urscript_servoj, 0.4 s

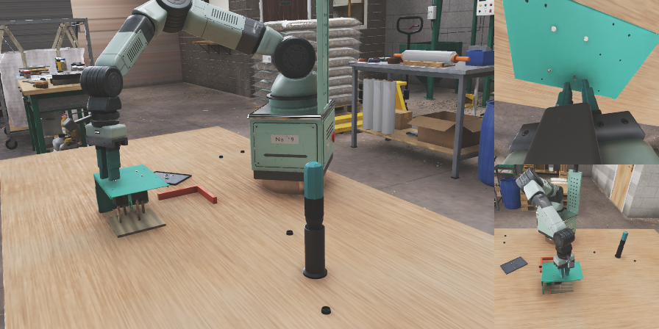R joints -20 62 48 86 -53 52 -168, 370 403 145, 2 7 -100, -95 31 0, 22. Camera -294 1335 479, 30 -91 -29, -95 -30 -5
servoj([-0.3468, 1.0844, 0.8426, 1.5077, -0.9334, 0.9063, -2.9273])
rq_move(196)

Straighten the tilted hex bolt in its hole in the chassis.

servoj([-0.3456, 1.0885, 0.8406, 1.5072, -0.9359, 0.9043, -2.9277])
rq_move(207)
